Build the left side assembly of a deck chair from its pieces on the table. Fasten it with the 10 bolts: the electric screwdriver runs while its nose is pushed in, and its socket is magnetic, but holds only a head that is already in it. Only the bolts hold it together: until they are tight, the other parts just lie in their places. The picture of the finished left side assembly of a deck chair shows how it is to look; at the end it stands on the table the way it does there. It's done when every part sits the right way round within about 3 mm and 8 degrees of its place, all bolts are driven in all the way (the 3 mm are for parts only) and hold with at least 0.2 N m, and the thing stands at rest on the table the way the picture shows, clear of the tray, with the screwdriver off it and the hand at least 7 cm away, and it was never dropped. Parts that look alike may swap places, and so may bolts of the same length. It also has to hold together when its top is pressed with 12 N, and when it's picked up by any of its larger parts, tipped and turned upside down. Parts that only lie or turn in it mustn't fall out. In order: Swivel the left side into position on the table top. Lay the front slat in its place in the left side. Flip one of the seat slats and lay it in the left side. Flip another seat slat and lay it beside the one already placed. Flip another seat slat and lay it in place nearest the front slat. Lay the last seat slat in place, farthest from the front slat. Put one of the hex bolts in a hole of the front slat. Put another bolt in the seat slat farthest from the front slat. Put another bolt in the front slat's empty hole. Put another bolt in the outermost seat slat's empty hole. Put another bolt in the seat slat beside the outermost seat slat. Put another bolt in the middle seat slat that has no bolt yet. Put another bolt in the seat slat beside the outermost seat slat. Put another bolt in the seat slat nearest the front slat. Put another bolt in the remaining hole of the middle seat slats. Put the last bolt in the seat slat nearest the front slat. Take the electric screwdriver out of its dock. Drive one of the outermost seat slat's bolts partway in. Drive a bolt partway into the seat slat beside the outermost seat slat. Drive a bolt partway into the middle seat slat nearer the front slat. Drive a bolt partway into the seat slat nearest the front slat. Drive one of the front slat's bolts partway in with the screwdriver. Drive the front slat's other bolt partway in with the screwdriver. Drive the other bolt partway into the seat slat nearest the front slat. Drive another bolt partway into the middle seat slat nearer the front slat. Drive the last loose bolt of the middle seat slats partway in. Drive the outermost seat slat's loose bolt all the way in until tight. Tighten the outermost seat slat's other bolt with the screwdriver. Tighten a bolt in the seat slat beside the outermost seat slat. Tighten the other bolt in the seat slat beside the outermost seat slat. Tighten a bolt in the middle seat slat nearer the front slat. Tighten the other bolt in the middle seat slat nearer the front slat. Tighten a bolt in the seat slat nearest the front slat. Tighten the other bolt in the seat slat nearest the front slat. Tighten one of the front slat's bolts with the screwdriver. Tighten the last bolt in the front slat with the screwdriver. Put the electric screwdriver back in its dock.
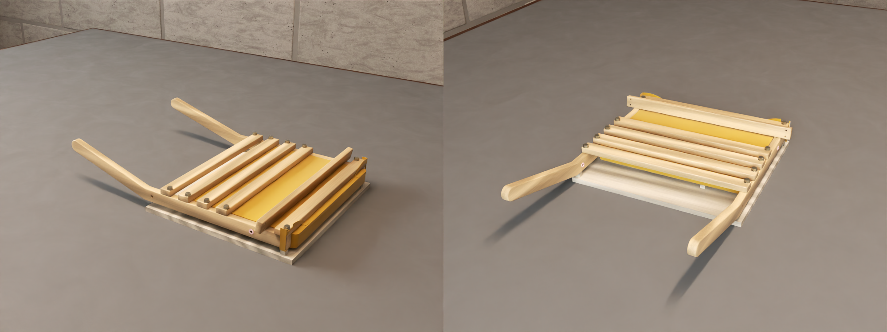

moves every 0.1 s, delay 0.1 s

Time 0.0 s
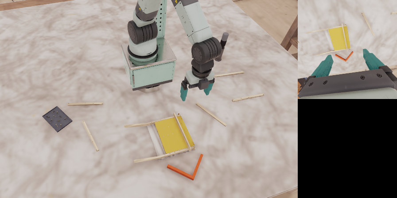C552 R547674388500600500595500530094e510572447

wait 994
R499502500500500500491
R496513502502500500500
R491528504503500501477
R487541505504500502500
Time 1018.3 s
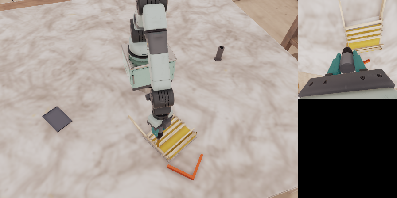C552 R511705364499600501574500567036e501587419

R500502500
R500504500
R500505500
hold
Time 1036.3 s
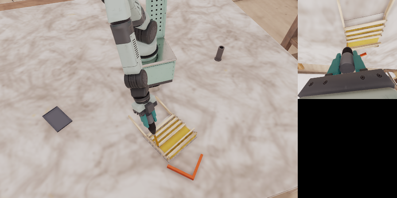C552 R502706375524594474574500567036e473581429

R509491490512500510500
R509492489511500511500
R509494489511500511500
R509496490510501510500
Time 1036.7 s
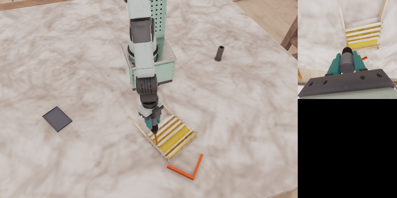C552 R506702370507599493574499568036e495582425

R506497494506501506500
R502498498502500502500
hold
hold
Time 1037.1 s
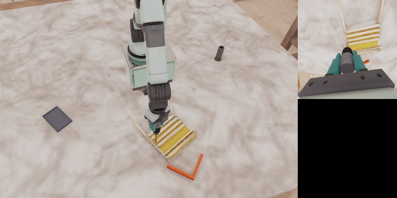C552 R508701368499600501574500567036e499584423

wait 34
R500500500
R499502501
R498504502
R497505503
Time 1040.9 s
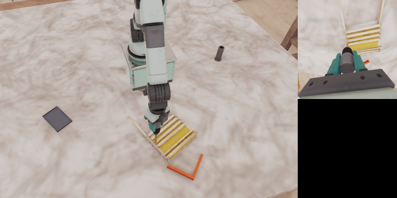C552 R508703368500600501574500567036e499584422

R498505503
R499504502
R500502501
R500501500
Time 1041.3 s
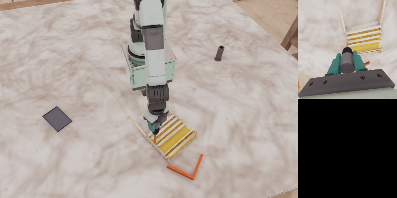C552 R507705369499600501574500567036e499585422

R500502500
hold
R500503500
R500504500
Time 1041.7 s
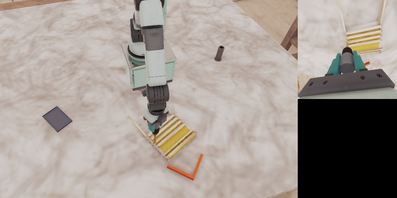C552 R507705369499600501574500567036e499585422

R499505500
R499505500
hold
R500500501
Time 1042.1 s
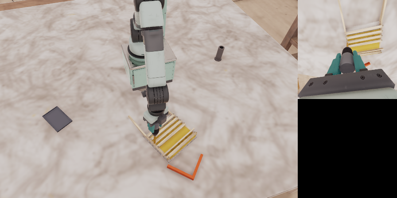C552 R507706369500600501574500567036e499585421

R500497501
hold
hold
hold
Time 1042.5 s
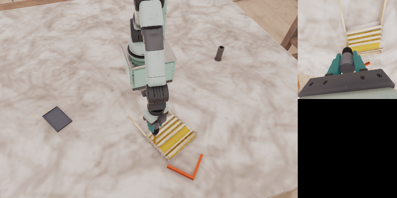C552 R507706369500600501574500567036e499585421

hold
hold
R500499500
hold
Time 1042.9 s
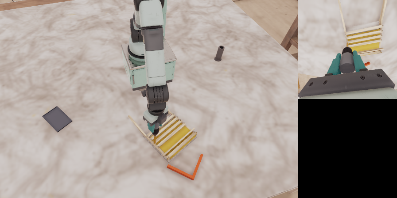C552 R507706369500600501574500567036e499585421

hold
hold
hold
R500501500
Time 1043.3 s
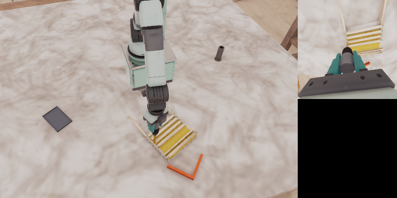C552 R507706369500600501574500567036e499585421

R500506500
R500508500
hold
R499502500
R499498501
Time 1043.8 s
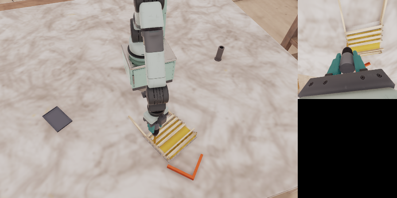C552 R507707369500600501574500567036e499586421

R500496501
hold
R500501500
R500505500
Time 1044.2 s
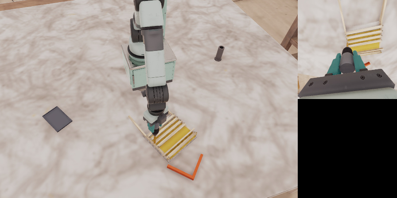C552 R507706369500600501574500567036e499585421

R500507500
hold
R500502500
R500497500
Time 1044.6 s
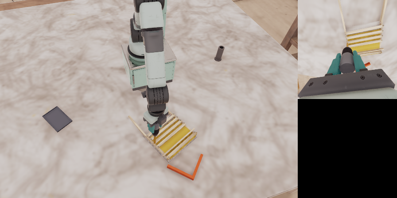C552 R507707369499600501574500567036e499586420

R500496500
hold
R500501500
R500505500
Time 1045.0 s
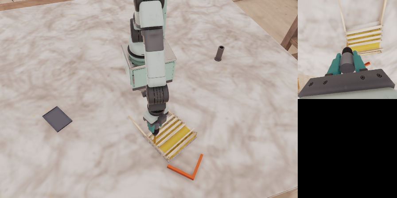C552 R507706369499600501574500567036e499585421

R500507500
hold
R500501500
R500496501
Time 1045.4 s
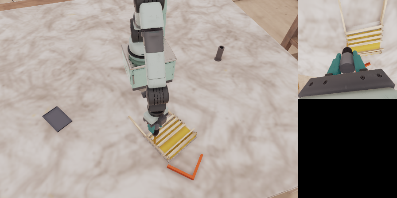C552 R507707369499600501574500567036e499586420

R500495501
R500497500
hold
hold
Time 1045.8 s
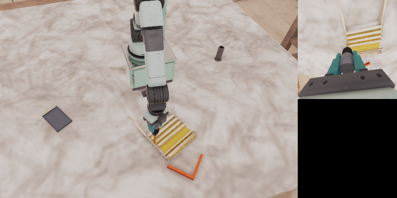C552 R507706369499600501574500567036e499585421

hold
hold
hold
hold
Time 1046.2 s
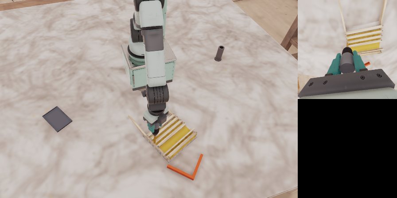C552 R507706369499600501574500567036e499585421

hold
hold
hold
R500503500
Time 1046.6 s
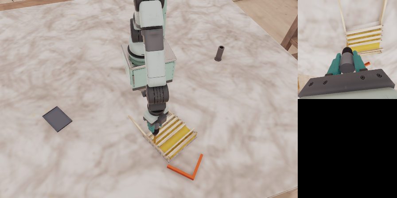C552 R507706369499600501574500567036e499585421

R500507499
R500507500
R500504500
R500500500
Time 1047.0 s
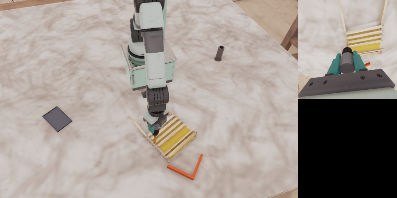C552 R507707369499600501574499567036e499586420

R500496500
R500497500
hold
R500502500
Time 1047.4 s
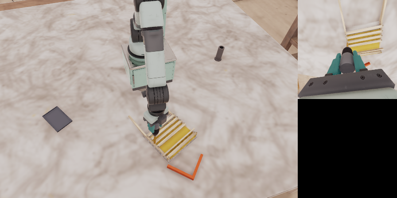C552 R507706369499600501574500567036e499585421

R500506500
R500507500
hold
R500499501
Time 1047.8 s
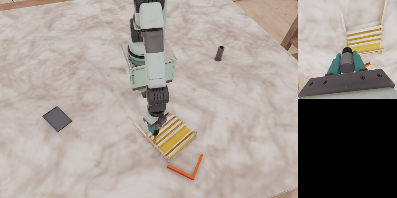C552 R507707369499600501574500567036e499586420

R501496501
R501497501
hold
R500502500
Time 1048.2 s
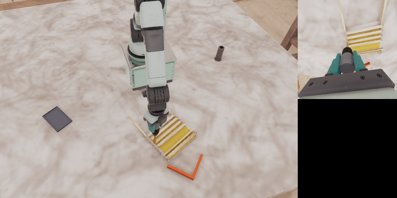C552 R507706369499600501574500567036e499585421

R499506499
R500507499
R500504500
R500499500
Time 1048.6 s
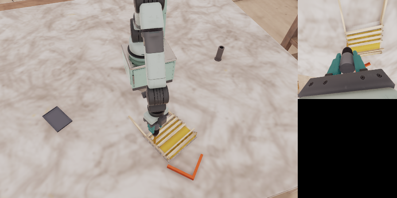C552 R507707369499600502574500567036e499586420

R500495500
R500496500
hold
R500502500
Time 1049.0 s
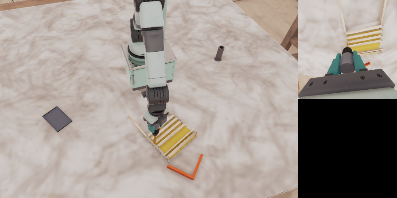C552 R507706369499600501574500567036e499586421

R500506500
R500506500
hold
R500499500
